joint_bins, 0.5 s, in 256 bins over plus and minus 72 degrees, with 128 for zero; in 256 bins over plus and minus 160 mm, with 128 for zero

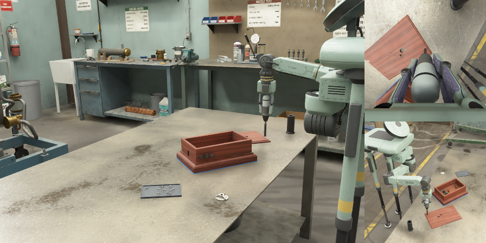R joints 95 104 -77 97 -75 101 83, 584 -355 925, 0 0 -100, -98 -21 0, 35. Torso joints 581. Base. Camera -55 1309 1359, 55 -79 -27, -82 -57 -3

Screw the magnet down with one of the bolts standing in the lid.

128 126 126 129 126 126 128 0 128 128 128 128
